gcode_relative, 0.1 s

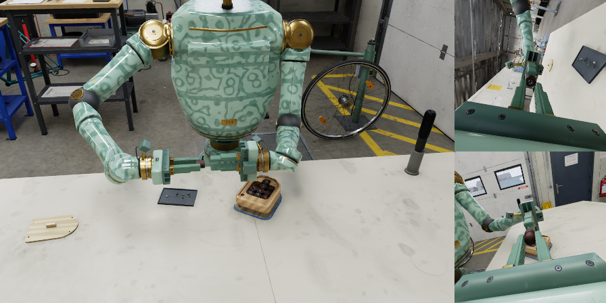R 475 -133 165, 0 100 0, 100 0 0, 20. L 475 -80 166, -1 -100 0, 1 0 -100, 18. Camera 1355 -145 756, -84 10 -53, 11 99 0

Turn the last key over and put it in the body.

T1 G91 G1 X0.0 Y0.0 Z0.0 A0.0 B0.0 C0.0 S13.5
T2 G91 G1 X0.0 Y-4.7 Z0.2
